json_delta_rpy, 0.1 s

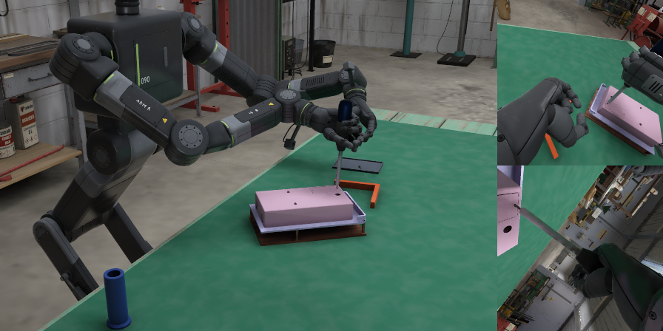R 617 69 224, 70 -70 -14, 68 71 -15, 0, tips 16 43 122, 23 53 125, 6 52 123, -10 37 75, -23 36 72. L 545 258 172, -20 -77 -61, -98 13 16, 2, tips 17 -34 106, 18 -60 108, 7 -43 74, -10 -40 66, -21 -39 59. Base. Camera 1081 -1256 719, -46 81 -37, 87 49 -1

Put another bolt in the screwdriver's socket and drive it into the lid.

{"right": {"position": {"x": 0.4, "y": -0.1, "z": 0.4}}, "left": {"grip": 0.03}}
